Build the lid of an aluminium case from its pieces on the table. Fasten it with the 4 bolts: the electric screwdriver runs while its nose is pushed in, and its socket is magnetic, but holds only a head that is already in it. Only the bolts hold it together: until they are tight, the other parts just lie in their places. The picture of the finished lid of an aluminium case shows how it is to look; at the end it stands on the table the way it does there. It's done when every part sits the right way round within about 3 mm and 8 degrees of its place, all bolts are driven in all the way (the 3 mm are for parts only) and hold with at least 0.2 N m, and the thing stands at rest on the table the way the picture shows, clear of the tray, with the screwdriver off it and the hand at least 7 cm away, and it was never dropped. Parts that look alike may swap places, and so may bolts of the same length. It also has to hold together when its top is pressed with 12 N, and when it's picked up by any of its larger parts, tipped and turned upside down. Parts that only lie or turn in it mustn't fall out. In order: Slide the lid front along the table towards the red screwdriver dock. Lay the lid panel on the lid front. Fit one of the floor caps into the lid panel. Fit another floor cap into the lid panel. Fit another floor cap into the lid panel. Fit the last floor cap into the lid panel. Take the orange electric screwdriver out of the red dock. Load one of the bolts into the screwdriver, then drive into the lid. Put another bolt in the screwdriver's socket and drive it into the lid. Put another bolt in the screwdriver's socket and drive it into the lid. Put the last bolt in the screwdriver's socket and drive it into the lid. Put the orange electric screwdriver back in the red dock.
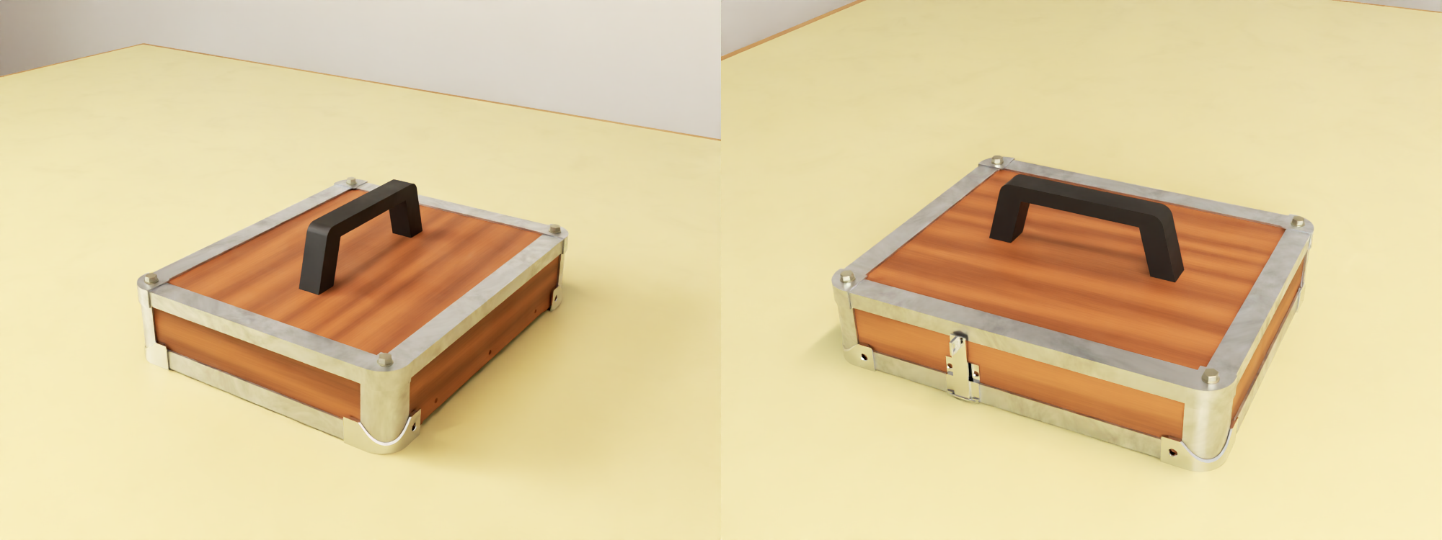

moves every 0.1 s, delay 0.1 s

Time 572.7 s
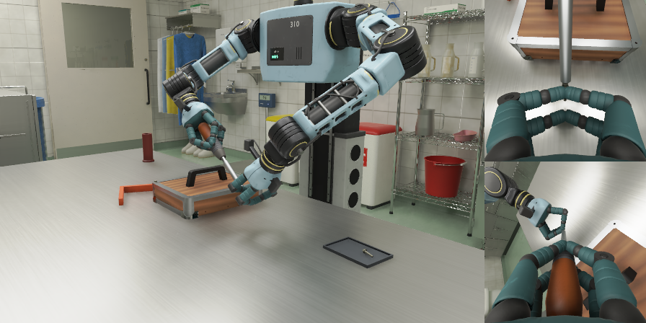C512 R479545523547566442421561505000t520497629i519506630m481505630r481496629e452507632 L499574498460576551579500561000t519505608i519495608m481495608r481505608e583489487

hold
R500498502
hold
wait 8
R500499503
R500498507
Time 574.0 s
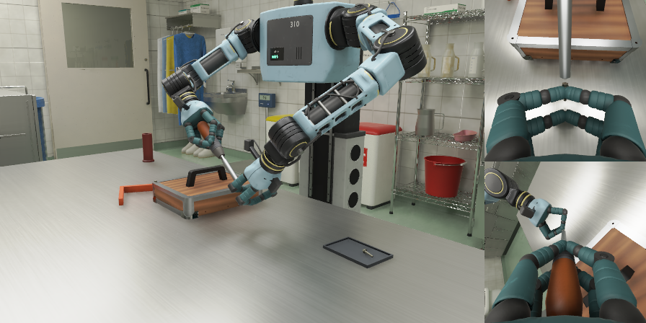C512 R479544523547566442421561505000t520497629i519506630m481505630r481496629e452507633 L500574498460576551579500561000t519505608i519495608m481495608r481505608e583489487

R499497510
hold
L500500502
Lt500495497
R501499502
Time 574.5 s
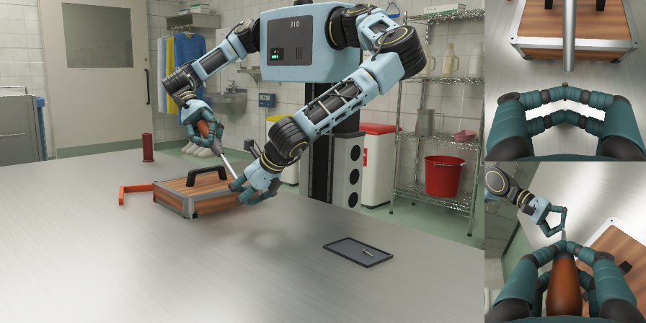C512 R478544525547566442421561505000t520497629i519506630m481505630r481496629e451507635 L499575498460576551579500561000t519505608i519495608m481495608r481505608e583490487

hold
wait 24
R500499501
R501500498
R502502495
R502503494
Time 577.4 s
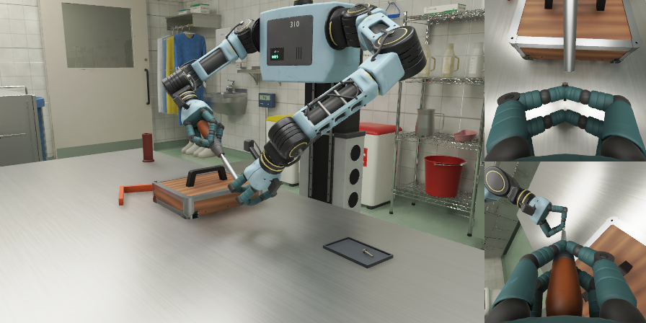C512 R479544525547566442421561505000t520497629i519506630m481505630r481496629e451507635 L499575498460576551579500561000t519505608i519495608m481495608r481505608e583490487

R502503494
R502502495 L501498501
R502501497
R502501499
R502501500500501500500 L500499501
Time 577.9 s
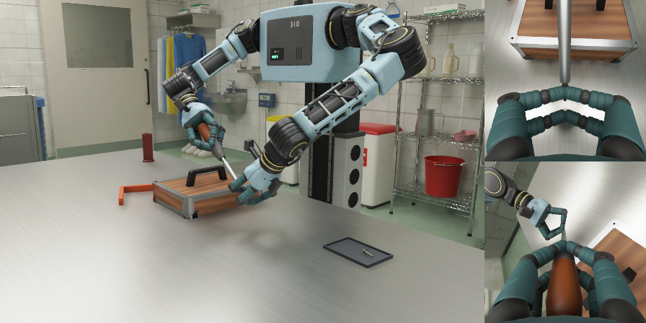C512 R479545522547566442421561505000t520497629i519506630m481505630r481496629e453508632 L500574498460576551579500561000t519505608i519495608m481495608r481505608e584489487

R502500500503505496500
R502500500507509492500
R503500501509512489500
R503500501510513488500
R502500501510513488500
